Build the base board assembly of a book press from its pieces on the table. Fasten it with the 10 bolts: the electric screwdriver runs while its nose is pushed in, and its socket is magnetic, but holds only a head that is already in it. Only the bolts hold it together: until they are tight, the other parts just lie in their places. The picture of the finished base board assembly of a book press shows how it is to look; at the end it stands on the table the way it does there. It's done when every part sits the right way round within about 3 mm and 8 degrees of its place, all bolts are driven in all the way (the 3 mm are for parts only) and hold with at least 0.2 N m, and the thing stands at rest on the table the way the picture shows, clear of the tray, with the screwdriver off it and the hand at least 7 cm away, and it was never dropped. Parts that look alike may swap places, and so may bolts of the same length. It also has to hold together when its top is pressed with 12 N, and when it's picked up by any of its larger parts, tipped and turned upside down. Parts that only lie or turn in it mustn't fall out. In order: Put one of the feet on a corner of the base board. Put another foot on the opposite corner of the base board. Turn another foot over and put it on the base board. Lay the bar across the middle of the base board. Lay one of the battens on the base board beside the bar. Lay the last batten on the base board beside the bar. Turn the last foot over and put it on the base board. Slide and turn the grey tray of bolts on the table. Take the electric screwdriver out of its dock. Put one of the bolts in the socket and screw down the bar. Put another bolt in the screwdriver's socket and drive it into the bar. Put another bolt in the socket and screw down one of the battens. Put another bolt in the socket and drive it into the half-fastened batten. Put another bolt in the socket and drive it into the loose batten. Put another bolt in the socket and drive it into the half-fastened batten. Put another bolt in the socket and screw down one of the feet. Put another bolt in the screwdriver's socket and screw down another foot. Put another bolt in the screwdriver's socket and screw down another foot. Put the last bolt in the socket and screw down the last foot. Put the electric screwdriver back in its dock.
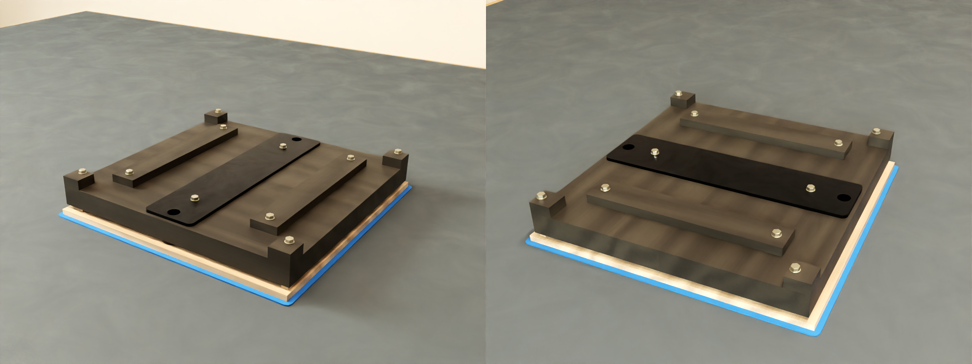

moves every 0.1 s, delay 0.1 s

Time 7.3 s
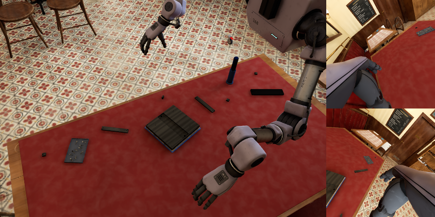C550 R487709524500600500410500456096t515488623i526605624m505606625r484606622l460602603e529608596 L540722341500600501590500544096t515512623i526395624m505394625r484394622l460398603e623703396

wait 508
R499500501
R498499503500500501500
R497499505500501502500
R496499508500501503500
R495498510501501503500
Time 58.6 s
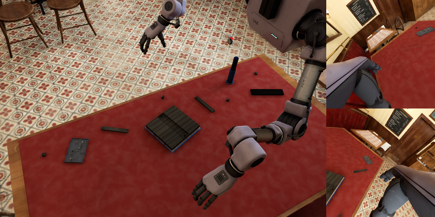C550 R486708525499600500410499456096t515488623i526605624m505606625r484606622l460602603e529609598 L540722341500600501590500544096t515512623i526395624m505394625r484394622l460398603e623703396

R494498513501502504500
R493499516501503505500
R493499519502503505500
R494500520502503505500
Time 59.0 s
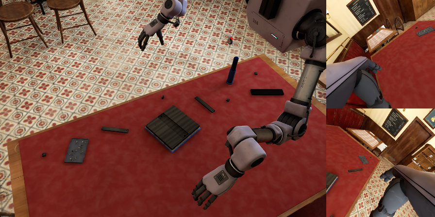C550 R483708531493600501409494459096t515488623i526605624m505606625r484606622l460602603e534615605 L540722340500600501590500544096t515512623i526395624m505394625r484394622l460398603e623703396

R494501522502503505500
R496502524503504505500
R497504526504505505500
R499506526504505504500
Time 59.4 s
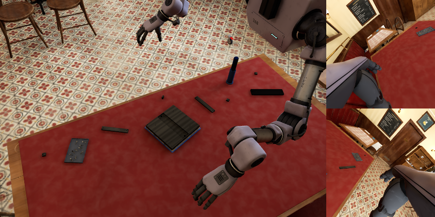C550 R481708540486599505408488463096t515488623i526605624m505606625r484606622l460602603e542627615 L540722341500600501590500544096t515512623i526395624m505394625r484394622l460398603e623703396

R502509526505505503500
R506512525505506501500
R509515524505506500500
R511519524506504498500
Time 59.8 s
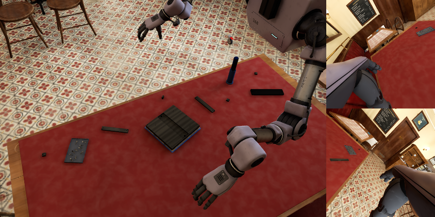C550 R481711552482598513406487470096t515488623i526605624m505606625r484606622l460602603e554645622 L540722341500600501590500544096t515512623i526395624m505394625r484394622l460398603e623703396

R510524526510501494500e529551498
R508529528513496489500e520542493
R507530526514492486500
R510531518512489485500
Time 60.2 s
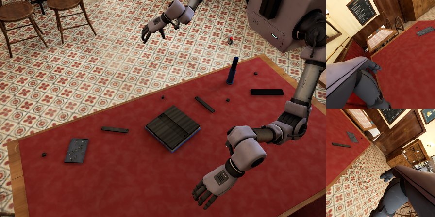C550 R485722564491596526405499470096t515488623i526605624m505606625r484606622l460602603e566667622 L540722341500600500590500544096t515512623i526395624m505394625r484394622l460398603e623703396

R513533511510485483500
R515532504507482483500
R515531496504480484500
R516530489501478484500
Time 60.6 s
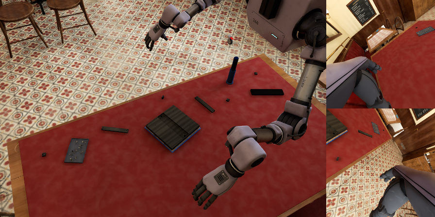C550 R491736570507591540416527452096t515488623i526605624m505606625r484606622l460602603e571684614 L540722341500600500590500544096t515512623i526395624m505394625r484394622l460398603e623703396

R516528482498475485500
R515526476495473486500
R515524471493473488500
R514520467491473490500
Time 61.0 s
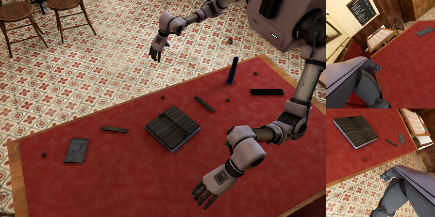C550 R499748562512590542447541426096t515488623i526605624m505606625r484606622l460602603e573698602 L540722341500600500590500544096t515512623i526395624m505394625r484394622l460398603e623703396

R513517465489473492500
R511514464488473494500
R510511463487475496500
R509508463487477497500
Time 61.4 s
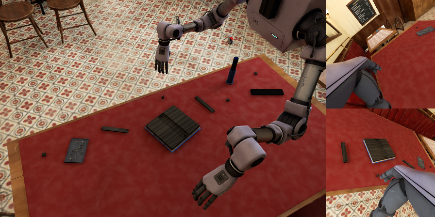C550 R504756547508594532486533407096t515488623i526605624m505606625r484606622l460602603e573708589 L540722341500600500590500544096t515512623i526395624m505394625r484394622l460398603e623703396

R508505465487478499500
R507503468487480500500
R506502471489483500500
R506501474490486500500
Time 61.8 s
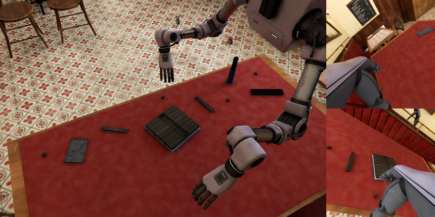C550 R508759531502599515519514403096t515488623i526605624m505606625r484606622l460602603e572713578 L540722340500600500590500544096t515512623i526395624m505394625r484394622l460398603e623703396

R505500478491488500500
R503500484493491501500
R502500489495494501500
R501499493497497500500
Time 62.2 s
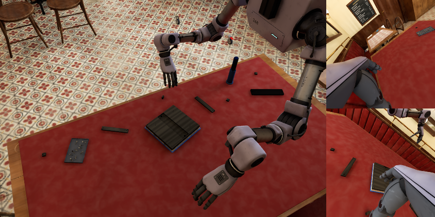C550 R509759522500600504536503407096t515488623i526605624m505606625r484606622l460602603e571715571 L540722340500600500590500544096t515512623i526395624m505394625r484394622l460398603e623703396

R500499497499499500500
R500500500
hold
hold
